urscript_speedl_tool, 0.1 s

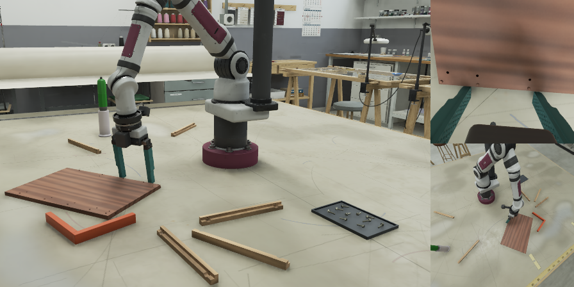R -204 362 1010, 6 99 14, -90 -1 44, 80. Camera 379, 0 26 97, 100 0 0

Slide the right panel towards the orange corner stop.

speedl(in_tool([0.051, -0.027, -0.005, 0.03, 0.01, 0.23]), a=5)
rq_move(0)
